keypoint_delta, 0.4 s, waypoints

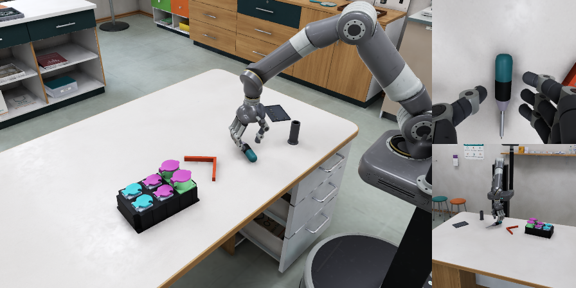R 142 838 1234, 0 100 0, -95 0 -32, 55, tips 0 -40 176, 30 38 178, 0 38 178, -30 38 178. Base. Camera 915, 1 57 82, 100 -1 0

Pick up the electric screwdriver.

R501550497504500503496500498t500500500i500500500m500500500r500500500 B500500500
